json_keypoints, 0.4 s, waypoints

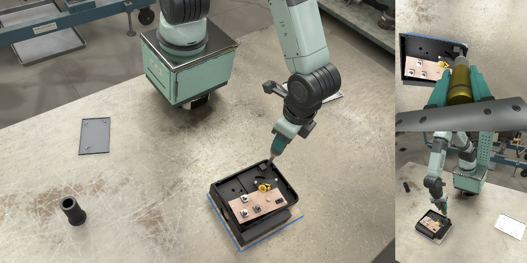R 454 -21 230, -7 12 -99, -25 96 13, 33. Camera 662 -489 829, -46 40 -80, 57 82 8
{"arm": {"points": [462.3, -35.3, 348.4, 461.1, -46.7, 226.1, 447.6, 4.2, 233.0]}}

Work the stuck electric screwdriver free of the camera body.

{"arm": {"points": [466.9, -18.2, 350.7, 460.0, -21.0, 230.5, 454.6, -1.1, 232.1]}}
